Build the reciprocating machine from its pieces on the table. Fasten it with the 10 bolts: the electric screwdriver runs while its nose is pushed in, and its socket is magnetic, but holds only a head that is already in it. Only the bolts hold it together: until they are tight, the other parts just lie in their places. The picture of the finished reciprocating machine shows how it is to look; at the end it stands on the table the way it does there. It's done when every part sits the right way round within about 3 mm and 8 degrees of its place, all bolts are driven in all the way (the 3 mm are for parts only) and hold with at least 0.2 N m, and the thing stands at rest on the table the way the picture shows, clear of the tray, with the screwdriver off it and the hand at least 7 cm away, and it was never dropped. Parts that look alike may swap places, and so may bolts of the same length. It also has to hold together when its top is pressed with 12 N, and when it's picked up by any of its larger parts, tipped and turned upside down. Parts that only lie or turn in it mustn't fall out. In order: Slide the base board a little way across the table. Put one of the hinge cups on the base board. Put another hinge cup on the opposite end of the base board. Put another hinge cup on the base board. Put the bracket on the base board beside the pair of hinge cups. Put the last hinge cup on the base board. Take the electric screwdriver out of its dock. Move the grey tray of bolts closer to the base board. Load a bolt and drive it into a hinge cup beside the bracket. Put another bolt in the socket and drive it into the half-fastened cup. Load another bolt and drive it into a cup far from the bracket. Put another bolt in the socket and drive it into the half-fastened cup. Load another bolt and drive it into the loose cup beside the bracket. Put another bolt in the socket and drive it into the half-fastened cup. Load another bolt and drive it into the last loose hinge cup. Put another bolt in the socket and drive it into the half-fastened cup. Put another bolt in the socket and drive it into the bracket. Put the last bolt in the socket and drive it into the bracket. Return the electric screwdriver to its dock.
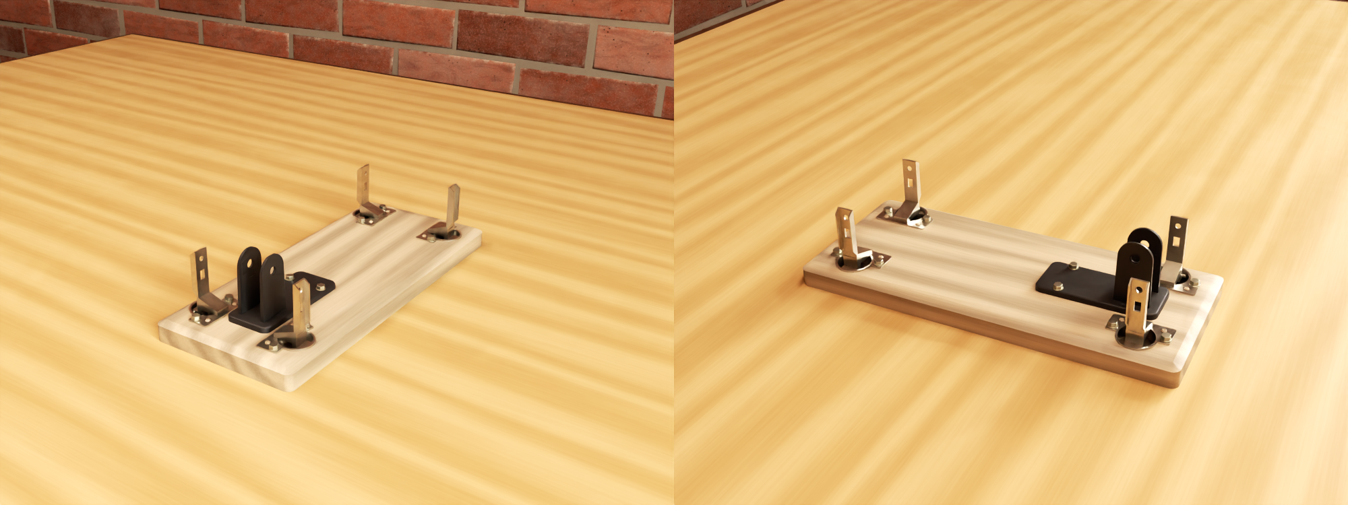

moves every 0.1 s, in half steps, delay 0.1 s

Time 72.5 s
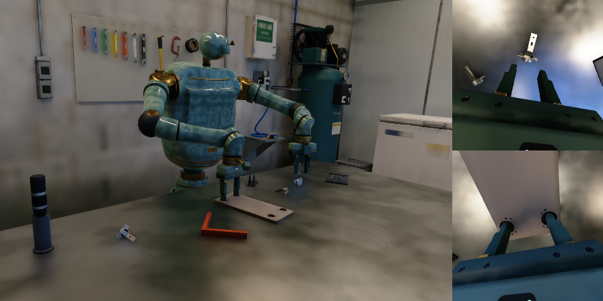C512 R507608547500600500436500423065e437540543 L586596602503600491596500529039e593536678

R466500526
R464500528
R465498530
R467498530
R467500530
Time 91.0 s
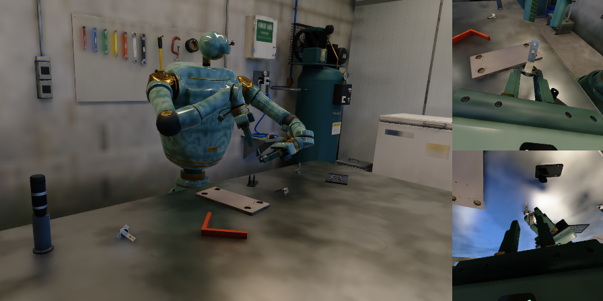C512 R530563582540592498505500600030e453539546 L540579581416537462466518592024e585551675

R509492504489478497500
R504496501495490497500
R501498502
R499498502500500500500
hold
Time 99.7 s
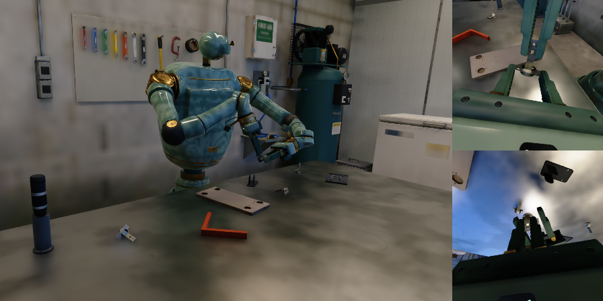C512 R537571582541591501482507598011e456548551 L540579581416537462466518592044e585551675

R499504480512532505500 L524490512499500496500
R498506469519548509500 L533488514498500492503
R499510459522562513500e500490494 L538494510497500482500
R500512452524572512500 L535504505496500468497
R499514451524578512500 L528516497496502454500
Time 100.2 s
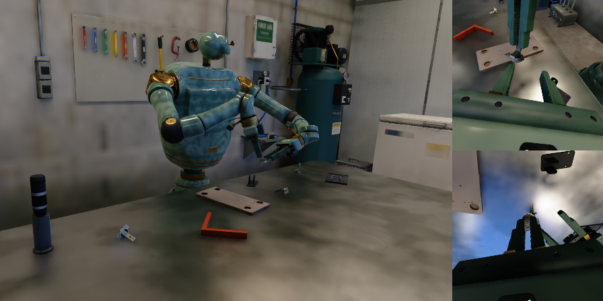C512 R537573574533594500524491597011e455546550 L548577584420545461468523592047e588548678

R499514451522578513500 L522526490495504443497
R499514449520578513500 L519530485495506437500
R497514449518580514500 L518532483499506434500
R497514449516580512500 L516530483503508433500
R497512449514580513500 L516528483505512432500
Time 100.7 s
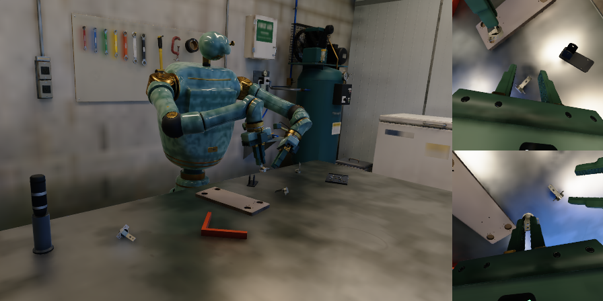C512 R537578560520598499585483550011e456541547 L554585580454580462491538592041e591539674

R497512449512580513500e515484500 L520528482507514434500
R499510449509580512500 L521526484509514435503
R499512451508580512500 L522524488514514436500
R497512449506580513500 L522522488518514437494
R496516455503572510500 L520518488520514443500
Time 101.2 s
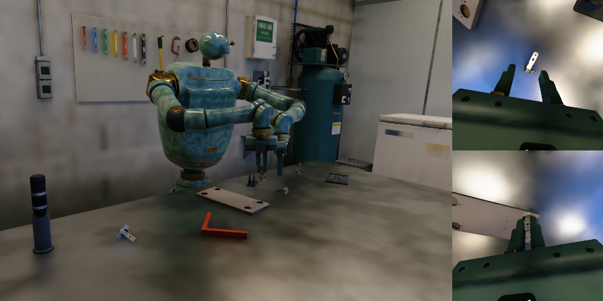C512 R537582545507600499596493474011e460536547 L559593576505596474524524594043e587531658

R496522464500560508500 L516514490519512449500
R497532474500540506500 L511508493515508463500
R498540486501524504500 L505506497510506477500
R498542494501512502500 L504502499505504488500
R499536498 L501500502
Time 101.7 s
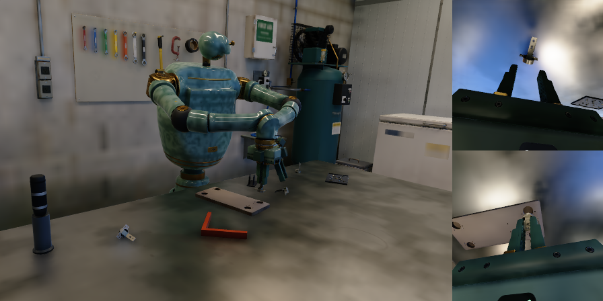C512 R536592537499600500577501436011e465536549 L563596573538591485538500593038e578527643

R500526500
R499518502
R499508502
R501502502
hold
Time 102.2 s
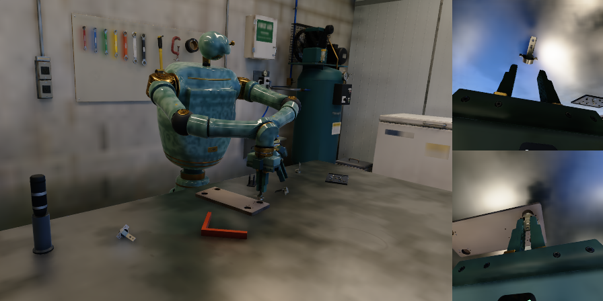C512 R536596537500600500577500436011e465538550 L563596574538591485538500593038e578528643

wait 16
R498500501
R498504501502502499500
R498506501504504499500
R498506501504504499500
R498506501
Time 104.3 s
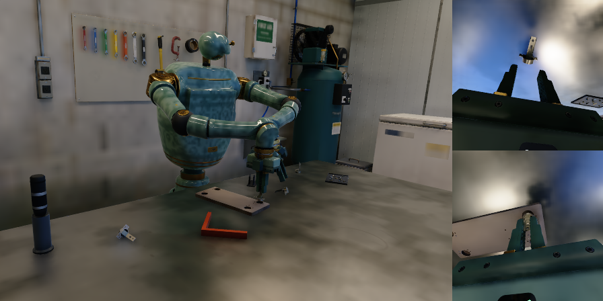C512 R536597537500600501576501435011e465539551 L563596574538591485538500593038e578528643

hold
hold
hold
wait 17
R501502502
R501504504
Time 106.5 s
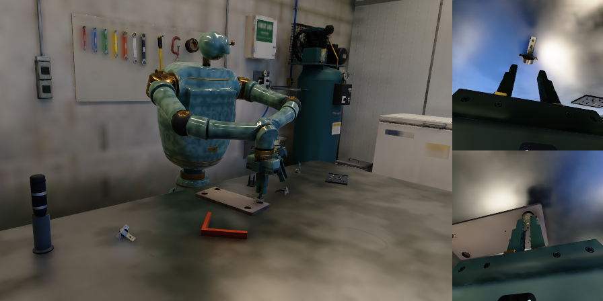C512 R536598537500600502576501435011e465539551 L563596574538591485538500593038e578528643

R499504504
R499504502
R500504500
R500504500
R500506500
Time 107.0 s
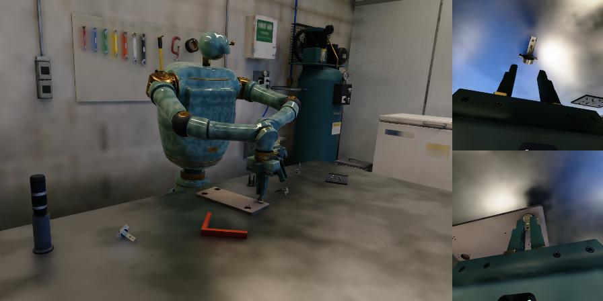C512 R536600537500600502576501435011e465540551 L563596574538591485538500593038e578528643

R500508500
R499508502
R499506502
R498506501
hold
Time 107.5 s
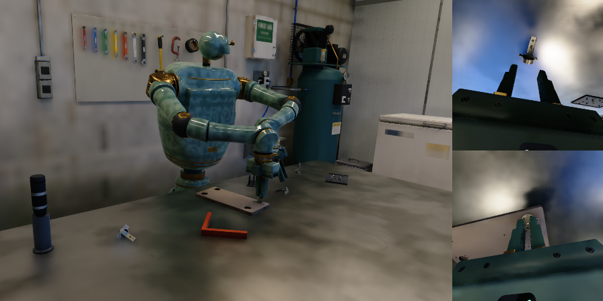C512 R536602537500600502576501435011e465541552 L563596574538591485538500593038e578527643

hold
hold
R499504502
hold
hold
R499504502502500499500
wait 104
R499504502500500500515
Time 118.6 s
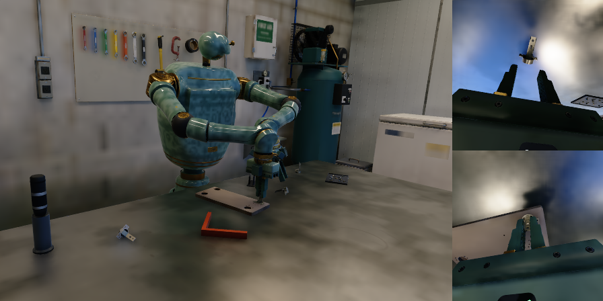C512 R536602537501600502576500435011e465541552 L563596574538591485538500593038e578528643

R499504502500500500512 L502502499
L504508499
R498494501 L507516496
R498484501 L509524495
R498470501 L511532495
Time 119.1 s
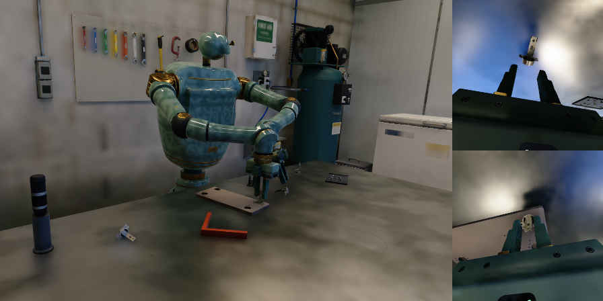C512 R536602537501600502576501435023e465541552 L564599573538591485538500593038e577529643

R501458502 L514534496499500498500
R501448502 L514530496
R499446502 L510524497
R500456500 L505516497
R500470500 L504510499
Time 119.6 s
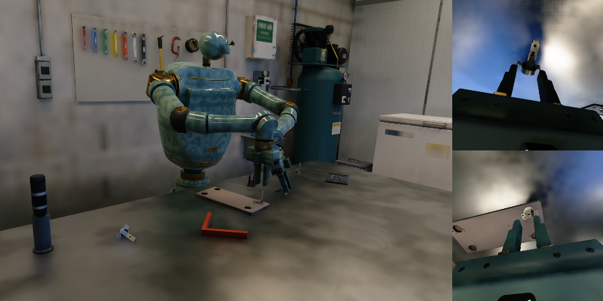C512 R536588537501600501576500435023e464535548 L568607571539591485538500593038e575534643

R501482502 L502504499
R501492502
hold
hold
L498498501500500500462
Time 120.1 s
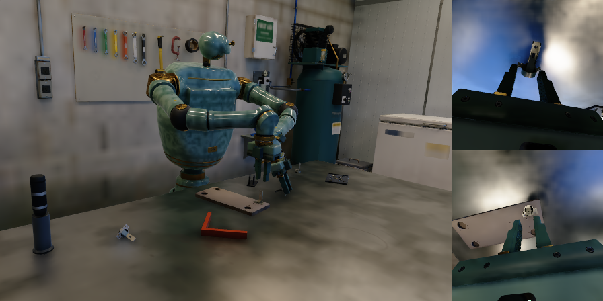C512 R536586537501600502576501435023e464534548 L568608571538591485538500593038e575535643

hold
hold
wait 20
R495496503502502499505 L500496500
R490488509503504495500 L500488500
R479478516506508490500 L498474501
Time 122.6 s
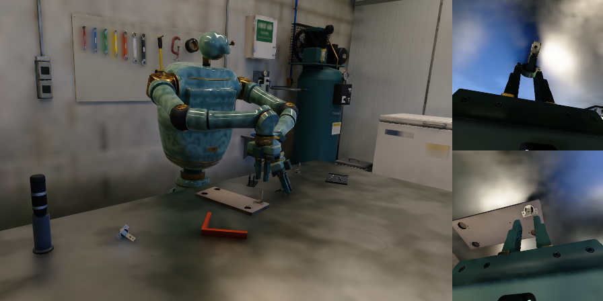C512 R536586538501600502575501434024e464534548 L568607571538591485538500593024e575535643

R465470524508514483500 L494462500499498504500
R453458533511518478500 L485458498495494512500
R445446542514522475500 L474458495489490522500
R440438547517524473500 L457462493486486533500
R439438550521524471506 L442468491483482546500
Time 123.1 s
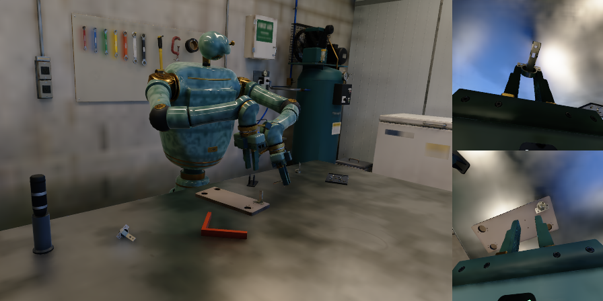C512 R526576545518598508565494424028e444534541 L565598570531593482534507594024e578530645

R443442549522522475500 L430474488482478555500
R451450542519520478497 L428478486483476559500
R461460531516516483500 L429480484485476560500
R471472522511510489500 L431480483488478561500
R483484513507506494500 L429476482492478564500
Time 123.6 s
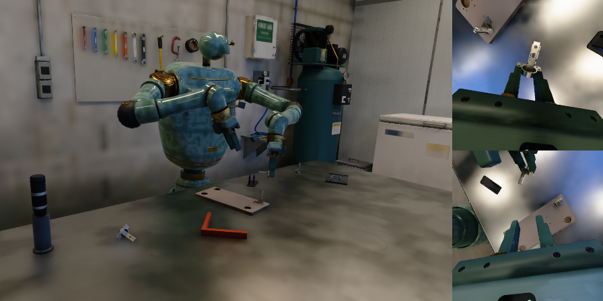C512 R512562556542589517547495412031e419532541 L547591567488595469503531595024e581534651

R493494506503502497500 L429476484497480565500
L430476486501482566500
L428472486503482565500
L432472487506486562500
L439476489507490556500
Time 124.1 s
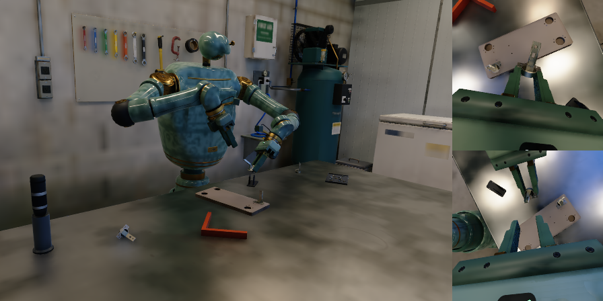C512 R510560558546587519545496411031e415531541 L527584562443573461467523592024e578545654

L454482492506492544500
L468486496504494530500
L481490499503498518500
hold
L498500501
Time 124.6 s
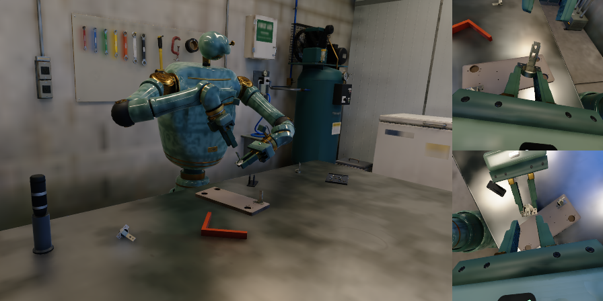C512 R510560558545587519545496411031e415531541 L516579560423550460456504590024e573552653

hold
hold
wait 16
R501504502
R505510503
R510518506
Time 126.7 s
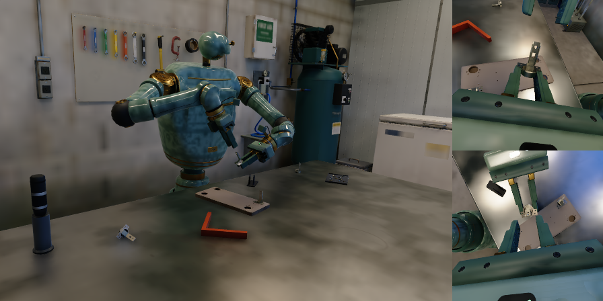C512 R510561558545587519545496411031e415532541 L516579560423549460456504590024e573552653

R514524507498502501500
R516528506
R516530506
R512526505498500501500
R510518506
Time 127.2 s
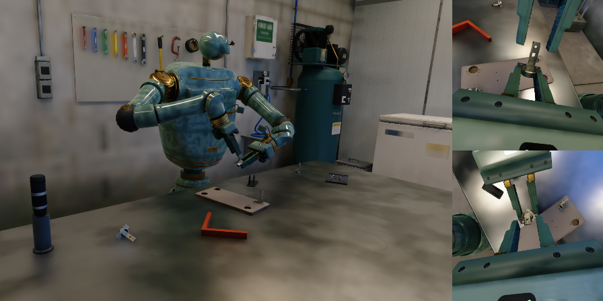C512 R514568559545587518544496410031e418536542 L516579560423549460456504590024e573552653

R505512505
R502506501
hold
hold
R501500502500500500470
hold
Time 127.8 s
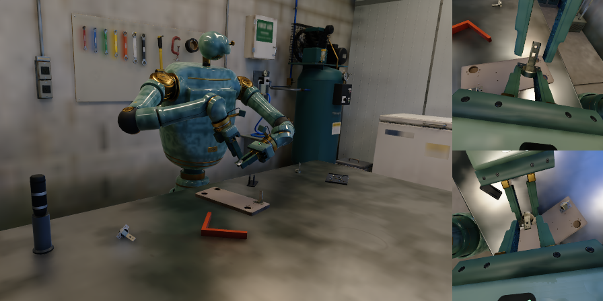C512 R515571560545588517544495410031e420537542 L516579560423549460456504590024e573552653

hold
R498498501
hold
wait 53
L498500501500500500520
hold
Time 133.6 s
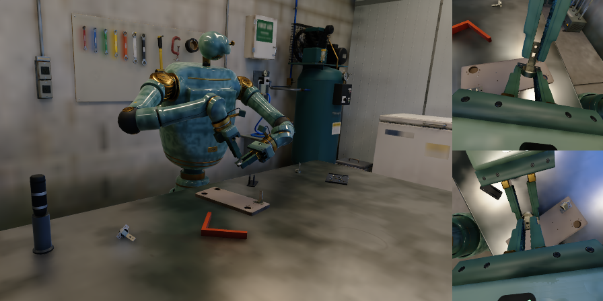C512 R515571560545588518544495410011e420538542 L516579560423549460456504590024e573552653

hold
L501498502
hold
L505494503
L510488508
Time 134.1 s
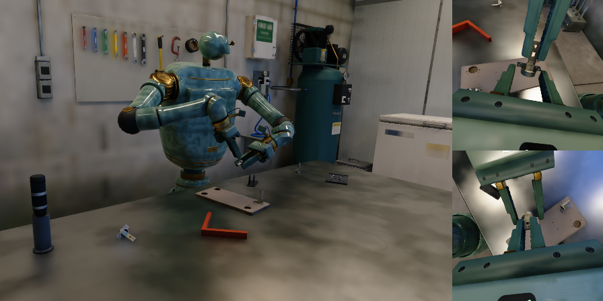C512 R515571560545588517544495410011e420537542 L516580560423549460456504590044e573552653

L523484517
L536480526
R495502503497498503500 L549478535
R488508508492492508500 L559480542
R475518515486484516500 L558488546
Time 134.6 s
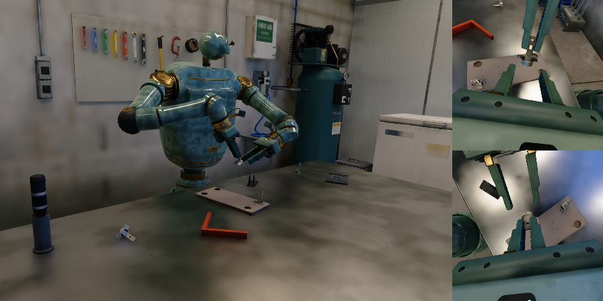C512 R515571560544588517545495411011e420537542 L524575565423549460456504590044e578550659

R462528521480478526500 L552494546
R452534528478470533500 L538498535
R444536530476466540500 L527498524
R447540527479468537500 L514498513
R456542520484472531500
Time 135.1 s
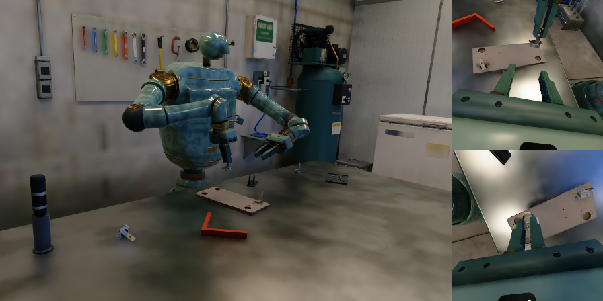C512 R503580567514599505568494427011e427534541 L537573576423549460456504590044e585549671

R471544514489482522500
R482548509493490512500e511528510
R491546505498494507500
R497538503
R500528500
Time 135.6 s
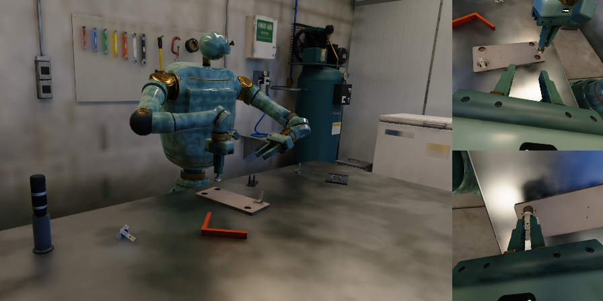C512 R497592569499600499577500437011e430539542 L537573576423549460456504590044e585549670

R500518500
R501508502
hold
hold
hold
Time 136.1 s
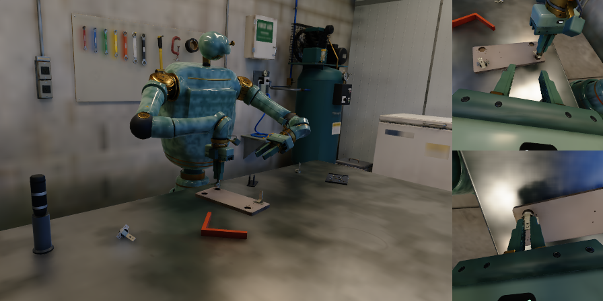C512 R497596569499600499577500437011e430542543 L537573576423549460456504590044e585549670

hold
hold
hold
hold
R498500501
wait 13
R500502500
R500504500
R501508502
R501510502
R500510500
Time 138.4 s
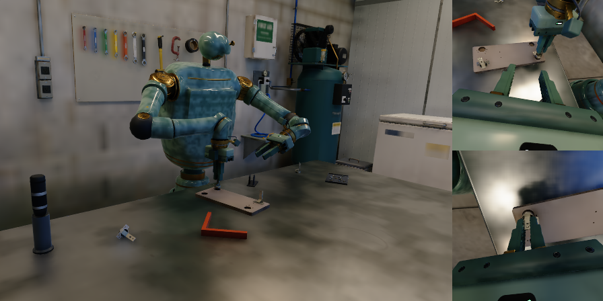C512 R497598569499600499577500437011e430543544 L537573576423549460456504590044e585549670

R500506500
R499504502
R499504502
R498506501
R500508500
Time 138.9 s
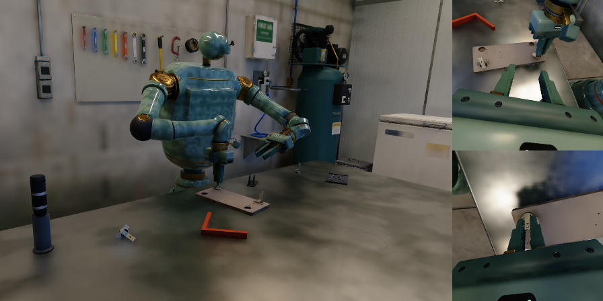C512 R497600569499600499577500437011e429544544 L537573576423549460456504590044e585549670

R500508500
R498508501
R498506501
R498508501 L500500500
hold
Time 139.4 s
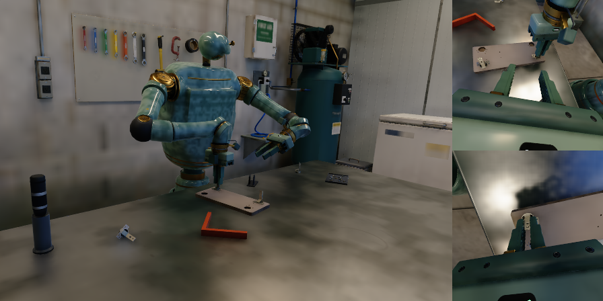C512 R497601569499600499577500437011e429545545 L537573576423549460456504590044e585549670

R498500501
hold
hold
hold
R500500500
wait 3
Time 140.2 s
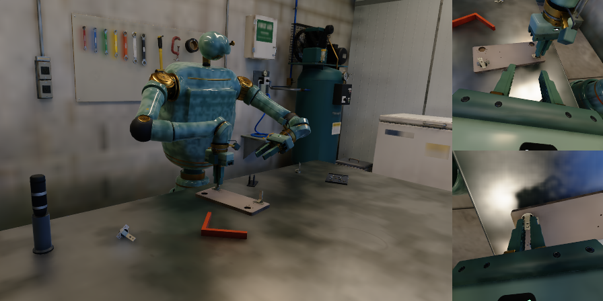C512 R497601569499600499577500437011e429545545 L537573576423549460456504590044e585549670

R500502500
R500504500
R500506500
R498508501
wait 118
R499508498500500500514
R499508498500500500512
hold
hold
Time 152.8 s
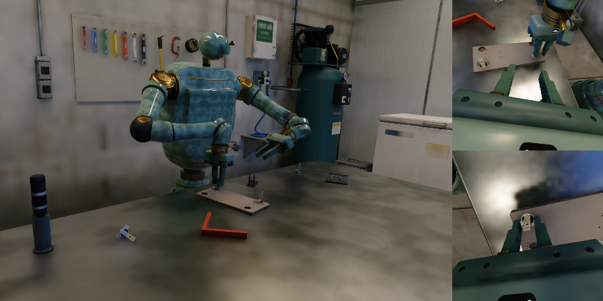C512 R497602569499600499577500437023e429545545 L537574576423549460456504590044e585549670

R499496502
R499490502
R500480500
R500466500
R500452500
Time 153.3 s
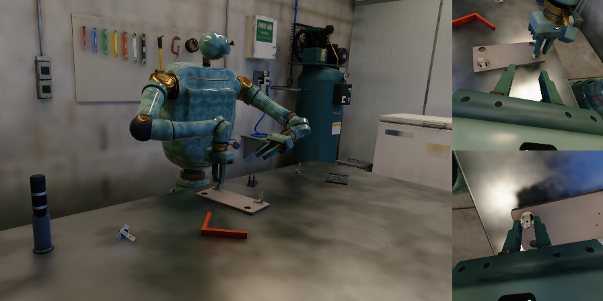C512 R497598569499600499577500437023e430543544 L537573576423549460456504590044e585549670

R501448502
R498450501
R498462501
R498476501
R501488502
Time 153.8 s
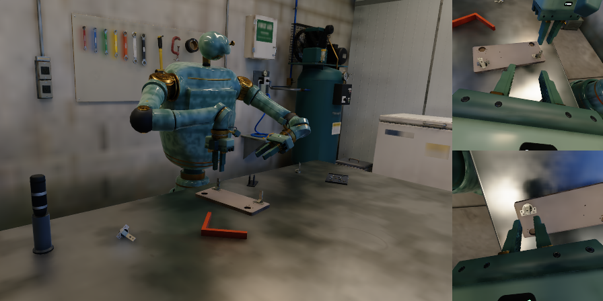C512 R497587569499600499577500437023e431536541 L537573576423549460456504590044e585549670

hold
hold
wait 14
B500499500
B500493500
B500483500
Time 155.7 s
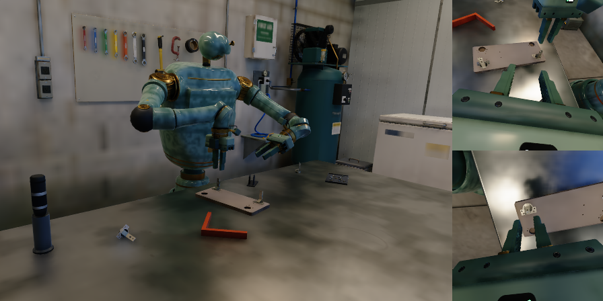C512 R497586569499600499577500437023e431535540 L537573576423549460456504590044e585549670

B500474500
R495500497 B500466500
B500458500
B500452500
B500446500
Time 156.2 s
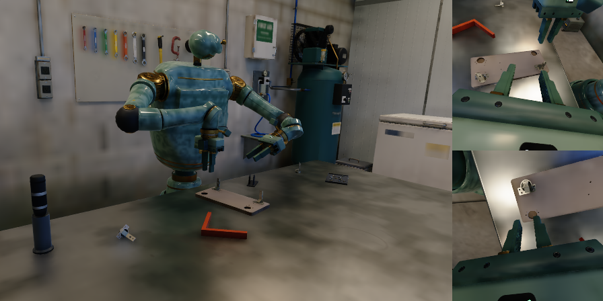C512 R485586559499600499577500437023e419535530 L526573566423549460456504590044e573549660

B500443500
B500441500
B500442500
B500443500
B500447500
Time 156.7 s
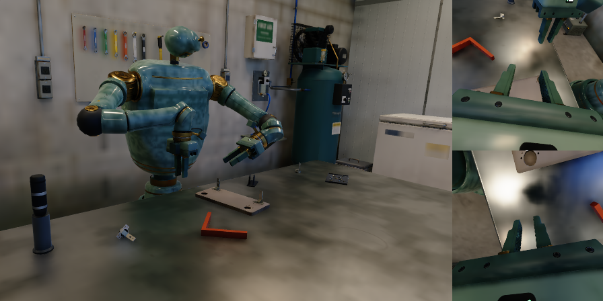C512 R462586538499600499577500437023e396535510 L502573545423549460456504590044e550549639

B500452500
B500458500
B500466500
B500475500
B500484500
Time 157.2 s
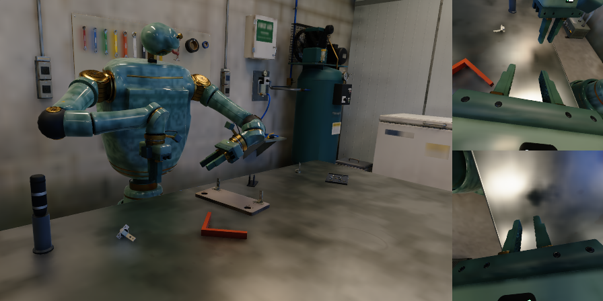C512 R443586521499600499577500437023e377535493 L483573528423550461456504590044e531549623

B500493500
hold
hold
hold
hold
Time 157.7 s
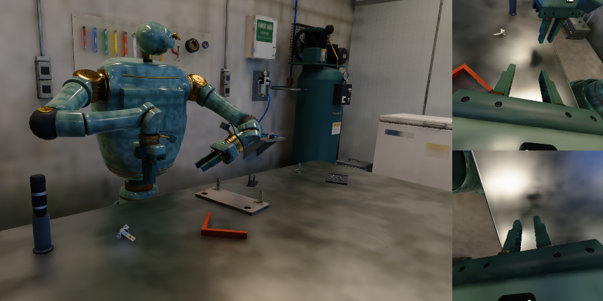C512 R440586519499600499577500437023e374535490 L481573526423549460456504590044e528549620

hold
hold
hold
hold
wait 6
L503500505
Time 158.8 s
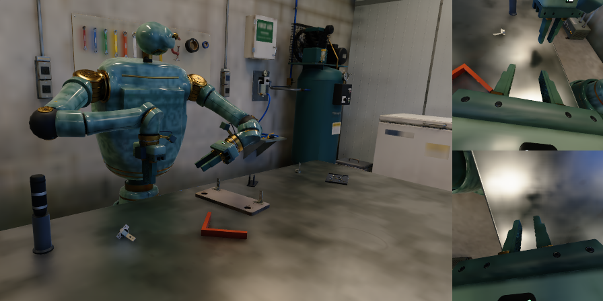C512 R440586519499600499577500437023e374535490 L481573526423549460456504590044e528549620

L510500514501500496500
L522502527500502494503
L538504540501504489500
L550504555503504487500
L557504565502504485495
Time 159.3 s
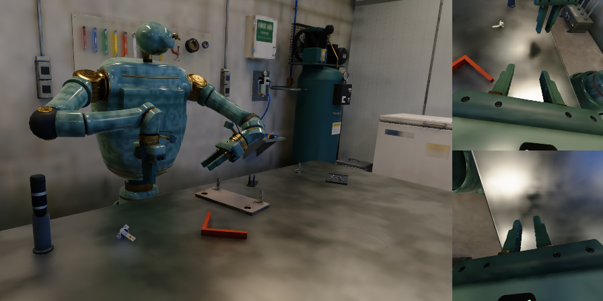C512 R440586519499600499577500437023e374535490 L487574533425555462458506591047e531547625

L561504573502504483494
L563504574504506482500
L563506574504506482500
L563508572504506482500
L563508574504506482500
